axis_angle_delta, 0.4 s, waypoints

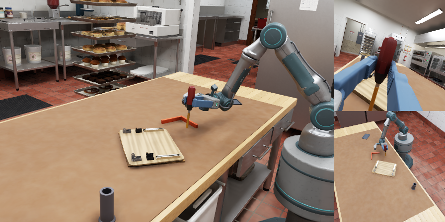R 530 342 187, 24 95 19, 97 -25 -2, 30. Base. Camera -102 1409 609, 53 -77 -36, -81 -59 7

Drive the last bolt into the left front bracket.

position: 0.0 -15.8 0.2; rotation: 0.09 0.01 -1.00 19.3; gripper: 0.0
base: 0.0 0.0 0.0
